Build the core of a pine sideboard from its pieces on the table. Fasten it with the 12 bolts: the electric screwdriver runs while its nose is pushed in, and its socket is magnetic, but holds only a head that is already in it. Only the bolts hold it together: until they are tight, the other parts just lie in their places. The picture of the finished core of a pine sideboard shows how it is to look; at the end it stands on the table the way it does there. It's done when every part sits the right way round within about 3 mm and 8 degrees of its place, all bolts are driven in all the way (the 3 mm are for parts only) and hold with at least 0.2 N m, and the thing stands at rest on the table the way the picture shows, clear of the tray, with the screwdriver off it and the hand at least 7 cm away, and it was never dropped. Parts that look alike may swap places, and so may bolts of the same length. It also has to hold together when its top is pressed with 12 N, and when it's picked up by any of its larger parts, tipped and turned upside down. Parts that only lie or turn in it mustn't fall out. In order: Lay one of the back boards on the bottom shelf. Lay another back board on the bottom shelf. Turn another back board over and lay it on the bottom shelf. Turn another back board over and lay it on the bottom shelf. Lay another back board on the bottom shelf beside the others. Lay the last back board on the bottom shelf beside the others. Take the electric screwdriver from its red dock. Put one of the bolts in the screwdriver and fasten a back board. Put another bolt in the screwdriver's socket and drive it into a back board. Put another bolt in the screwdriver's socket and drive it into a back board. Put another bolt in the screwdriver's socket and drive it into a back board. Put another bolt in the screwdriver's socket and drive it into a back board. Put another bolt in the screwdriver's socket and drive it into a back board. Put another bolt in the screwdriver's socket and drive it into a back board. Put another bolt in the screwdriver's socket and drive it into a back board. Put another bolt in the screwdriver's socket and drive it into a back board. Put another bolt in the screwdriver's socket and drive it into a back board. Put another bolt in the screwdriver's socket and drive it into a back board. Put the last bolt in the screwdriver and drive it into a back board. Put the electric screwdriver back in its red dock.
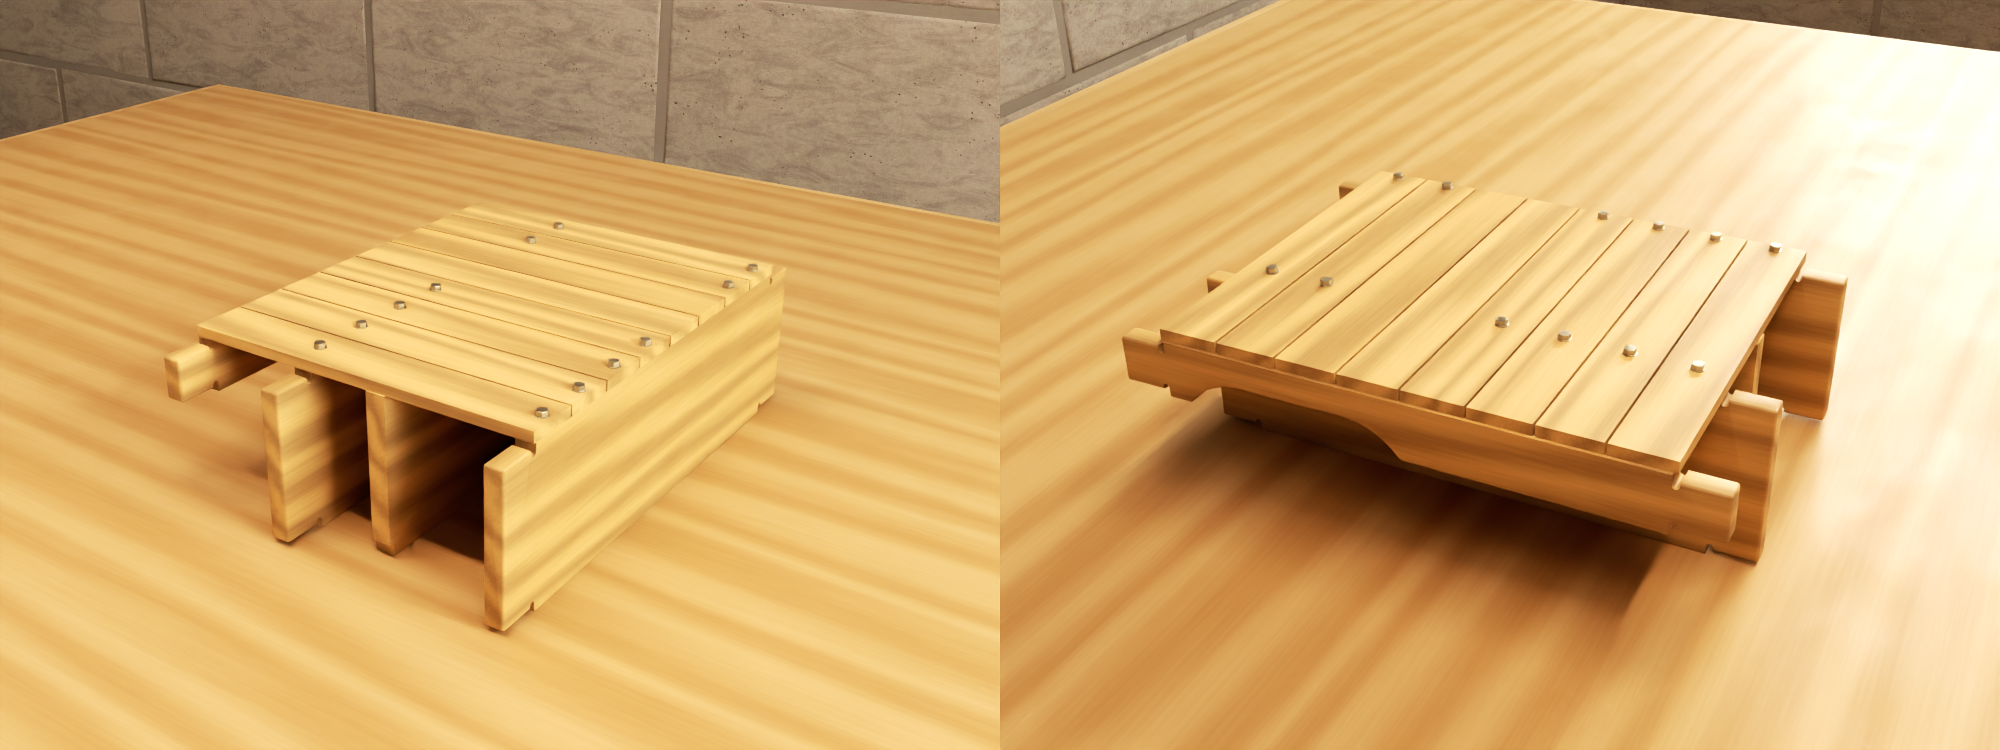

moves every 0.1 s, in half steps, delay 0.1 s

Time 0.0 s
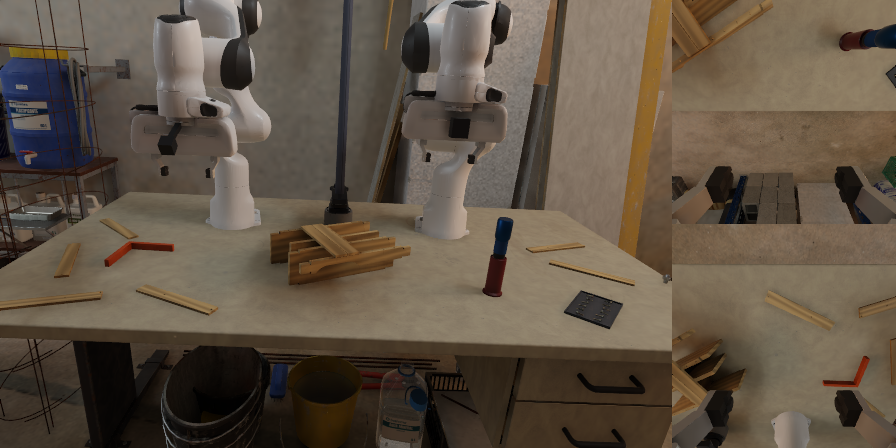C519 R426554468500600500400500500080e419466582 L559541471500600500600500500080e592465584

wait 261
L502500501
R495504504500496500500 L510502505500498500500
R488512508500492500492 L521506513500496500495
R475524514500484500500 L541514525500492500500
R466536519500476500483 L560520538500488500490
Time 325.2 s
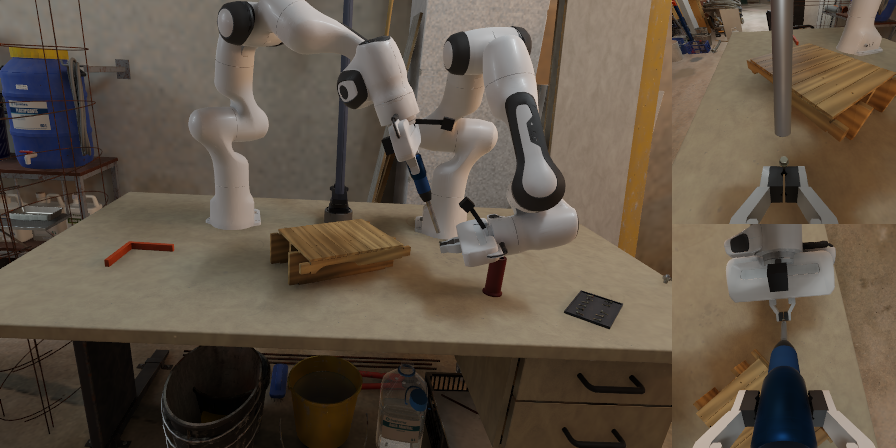C519 R548551493540591492475503403037e445473575 L566596489406531517518500598002e595484549

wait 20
R500502500
R500510500
R502520499
R502524499
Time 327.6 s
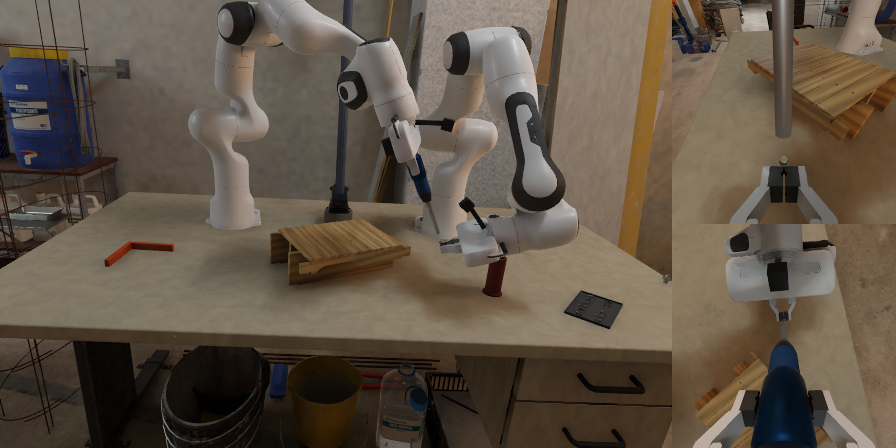C519 R548552493540591492475503403037e445474574 L566596489406531516517500598002e595484549

R502522499
R504514499
R504508499
R504502499
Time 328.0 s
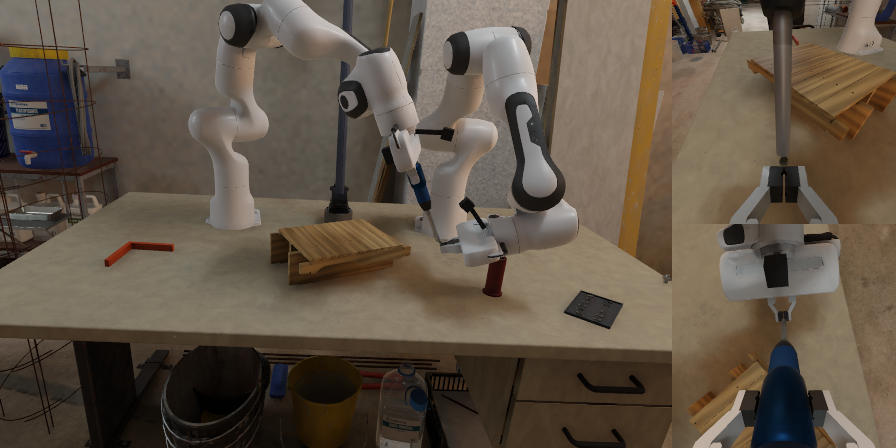C519 R549557493540591493475503403037e446475572 L566596489406531516517500598002e595484549

R504502499
R504502499
R504500501
R506500500
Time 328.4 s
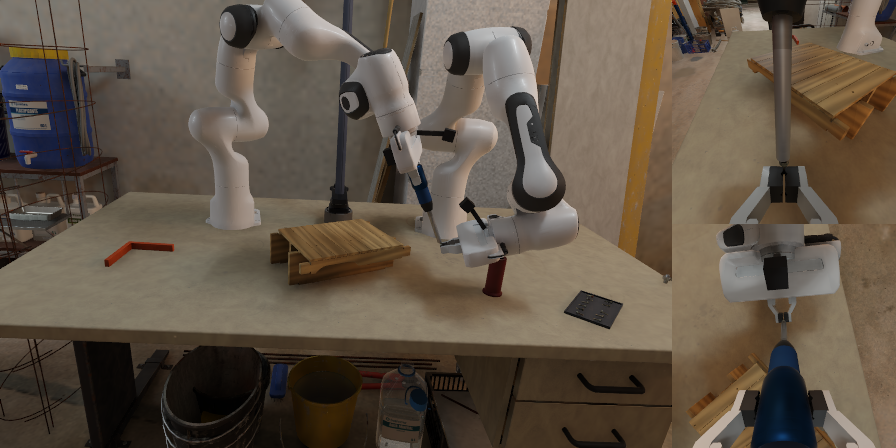C519 R549557492540591493475503403037e447475572 L566596489406531516517500598002e595484549

L500498500499500498500
R502502499 L500496500499500490500
R502504499 L500496500496500480500
R502506499 L499496498495500476500
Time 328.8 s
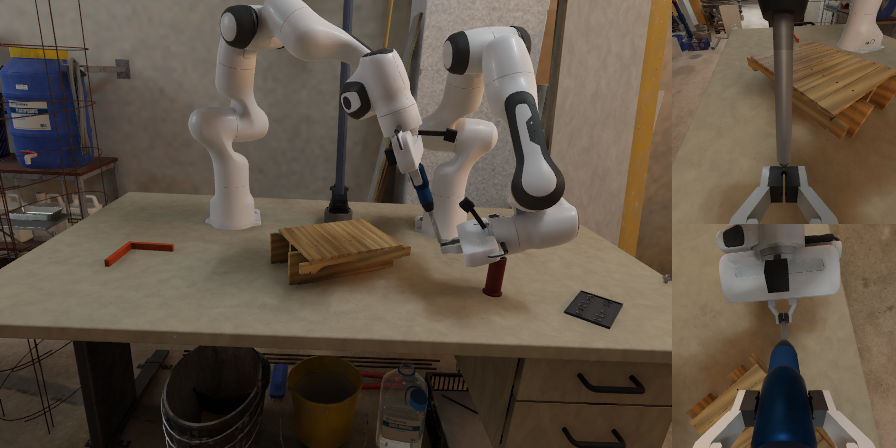C519 R550557492540591493475503403037e447475572 L566596489408536516517500599002e594482552

R502510499 L499496498495500476500
R504512501 L500496500496500480500
R506512500 L500494500498500486500
hold
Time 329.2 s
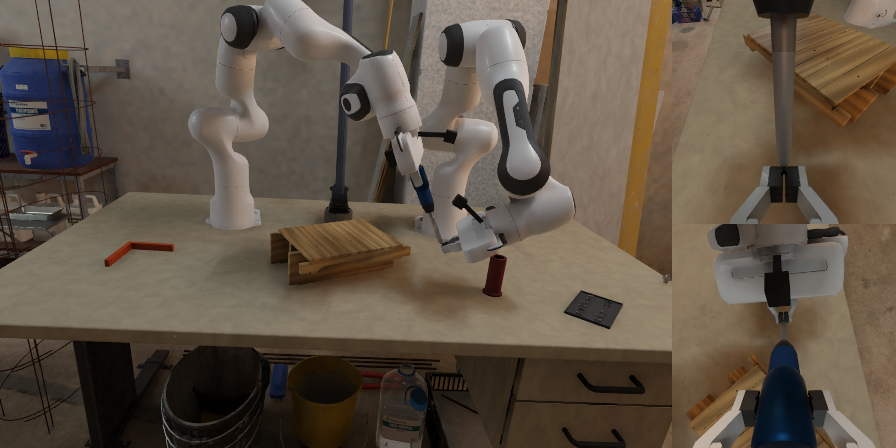C519 R550558492540591493475503403037e447476571 L567596489415550515517500599002e592478557

hold
R500504500
R498500501
R498498501
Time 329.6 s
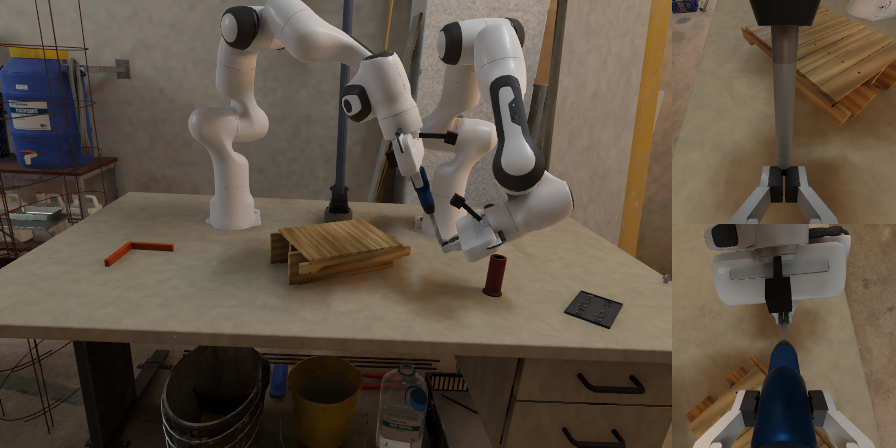C519 R550558492540591493475503403037e447476572 L567596489416552515517500599001e592478557

hold
R500500500
hold
hold
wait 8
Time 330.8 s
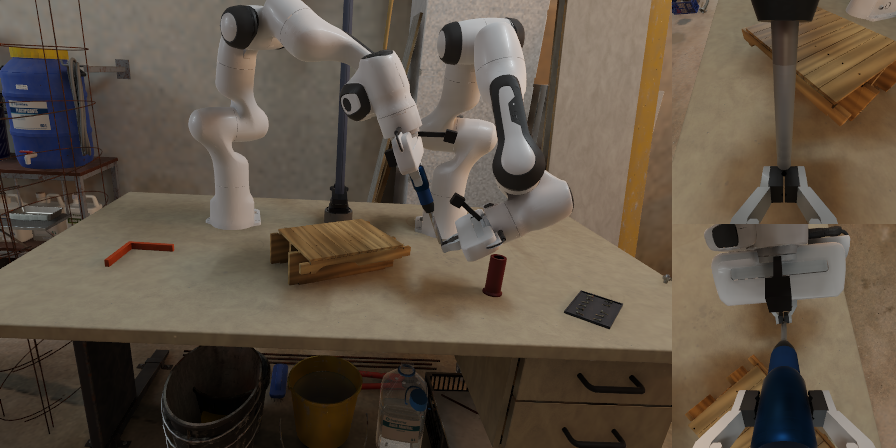C519 R550557492540591492475503403037e447475572 L567596489416552515517500599001e592478557

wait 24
R500500500
R500498500 L500500500500500500514
L500500500500500500509
hold
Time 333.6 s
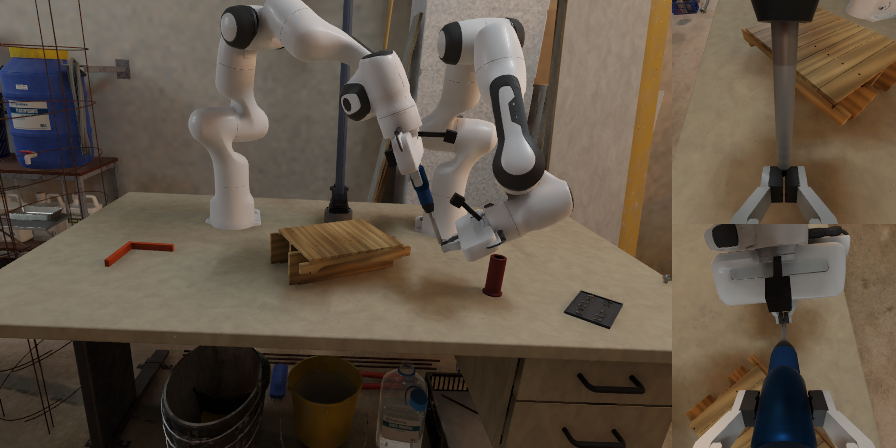C519 R550557492540591492475503403037e447475572 L567596489416552515517500599007e592478557

R500498500
hold
hold
L502500499
L510494499
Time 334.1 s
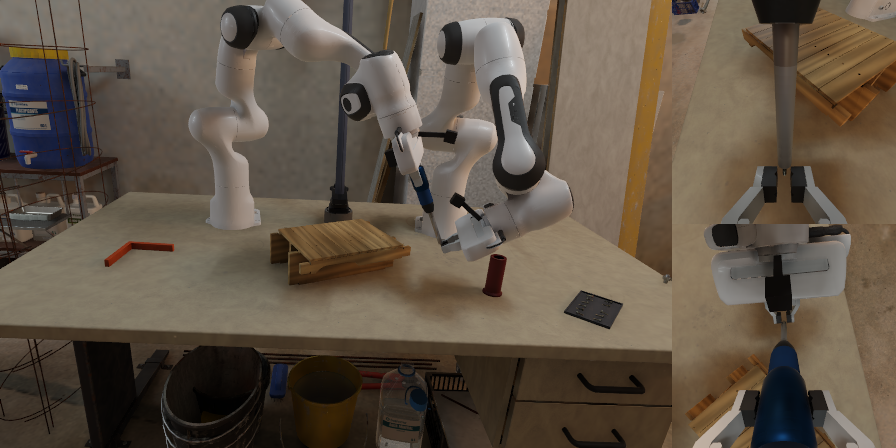C519 R550557492540592493475503403037e447475572 L567595489416551515517500599010e592478557

R498494501 L522488497499500498500
R494486502 L544482493498502494500
R487478504 L565482493496506489500
R464474513501500502500 L589494496496510480500
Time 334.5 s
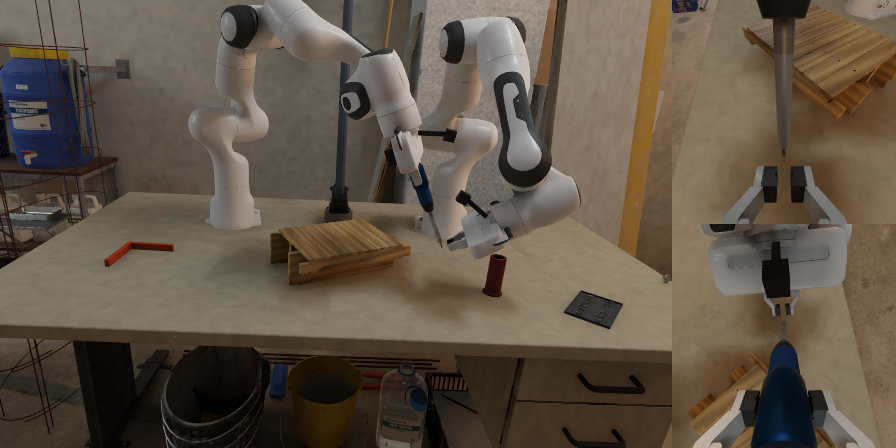C519 R549556493540591492475503403037e446474573 L574593488417554515518500598010e595476559

R442478524501500504500 L602510500494512473500
R423492536502500506500 L607520501493512469500
R410508546503500510500 L607522501492514467500
R402514549503500510500 L605526501491514465500
